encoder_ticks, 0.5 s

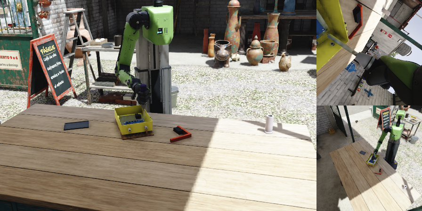R joints -4 19 98 -9 -72, 582 -311 974, 80 -60 -5, 60 80 -6, 0, tips 37 65 102, 20 34 73, 5 33 72, -9 30 66. Torso joints 793. Base. Camera 2179 -751 1590, -88 30 -37, 33 94 -3
2007,2262,3163,1949,1226,0,37,65,102,20,34,73,5,33,72,-9,30,66,793,0,0,2048

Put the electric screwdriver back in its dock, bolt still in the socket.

2005,2263,3169,1942,1229,0,34,71,98,22,44,54,5,45,57,-10,44,54,793,0,0,2048
